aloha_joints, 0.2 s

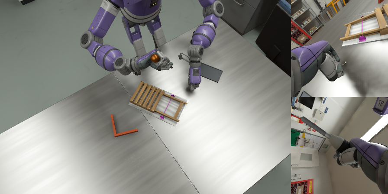R joints 27 53 2 108 -16 32 15, 540 -261 409, 97 22 12, -25 82 52, 0, tips 36 65 102, 20 37 70, 5 35 70, -9 32 64. L joints 66 19 -74 86 20 -52 47, 513 -51 15, 4 -6 -100, -89 46 -6, 3, tips 18 -34 106, 18 -60 108, 6 -44 74, -10 -40 66. Torso joints 458. Base. Camera 899 -590 1100, -39 22 -89, 55 84 -3
[1.154, 0.328, -1.297, 1.498, 0.346, -0.910, 0.814, 0.03, 0.018, -0.034, 0.106, 0.018, -0.060, 0.108, 0.006, -0.044, 0.074, -0.010, -0.040, 0.066, 0.475, 0.917, 0.037, 1.891, -0.274, 0.560, 0.269, 0.00, 0.036, 0.065, 0.102, 0.020, 0.037, 0.070, 0.005, 0.035, 0.070, -0.009, 0.032, 0.064, 0.458, 0.000, 0.000, 0.000]

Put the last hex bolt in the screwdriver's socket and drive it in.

[1.151, 0.328, -1.297, 1.495, 0.344, -0.905, 0.815, 0.03, 0.018, -0.034, 0.106, 0.018, -0.060, 0.108, 0.006, -0.044, 0.074, -0.010, -0.041, 0.065, 0.475, 0.922, 0.036, 1.894, -0.273, 0.555, 0.274, 0.00, 0.034, 0.071, 0.099, 0.022, 0.045, 0.055, 0.006, 0.045, 0.056, -0.010, 0.044, 0.054, 0.458, 0.000, 0.000, 0.000]
